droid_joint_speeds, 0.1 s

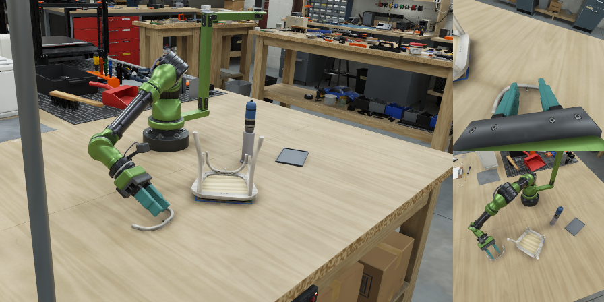R joints 34 63 -41 83 70 97 2, 419 -375 39, 77 26 -58, 47 -84 25, 41. Camera 1208 -1032 596, -62 70 -36, 73 68 6

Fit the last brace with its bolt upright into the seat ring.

[0.07, -0.16, 0.12, 0.08, -0.06, -0.15, -1.16, 0.15]
